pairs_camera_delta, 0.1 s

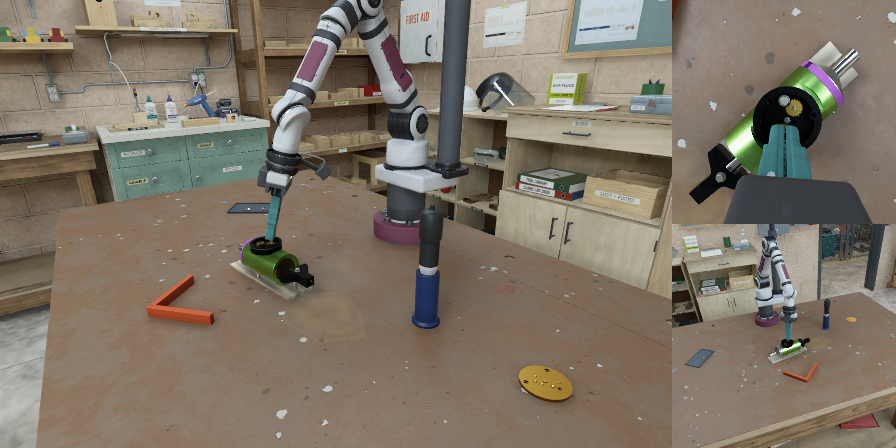R -135 19 839, -21 91 36, 7 -35 93, 0. Camera 408, -3 -94 -35

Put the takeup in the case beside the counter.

position x=+0 y=+0 z=+0 rotation rx=+0.0 ry=+0.4 rz=-0.2 grip=+2
